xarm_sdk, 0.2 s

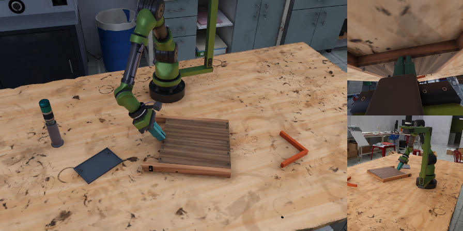R 327 -122 45, 23 52 -82, -92 40 0, 6. Camera 1163 -335 857, -74 23 -64, 30 95 0
arm.set_servo_cartesian([326.7, -122.2, 45.2, 180.0, 34.6, -113.4])
arm.set_gripper_position(55)

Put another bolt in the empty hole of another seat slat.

arm.set_servo_cartesian([326.7, -122.2, 43.2, 180.0, 34.6, -113.5])
arm.set_gripper_position(1)
